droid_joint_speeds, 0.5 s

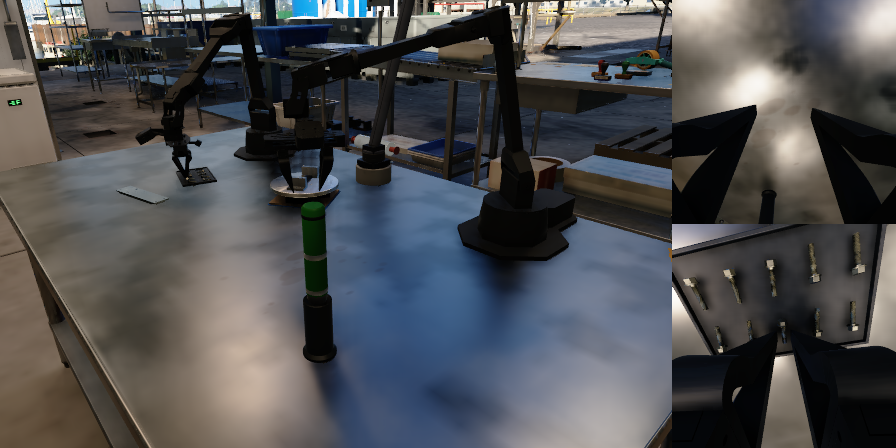R joints 13 9 121 0 50 36, 387 -395 16, 0 0 -100, 39 92 0, 12. L joints 39 13 92 0 75 -82, 387 212 128, 1 0 -100, -87 50 0, 50. Camera 915 945 438, -58 -71 -40, -77 64 -3

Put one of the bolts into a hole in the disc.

[0.01, 0.00, 0.01, 0.00, -0.02, 0.00, 1.00, 0.00, 0.00, 0.00, 0.00, 0.00, 0.00, 0.25]
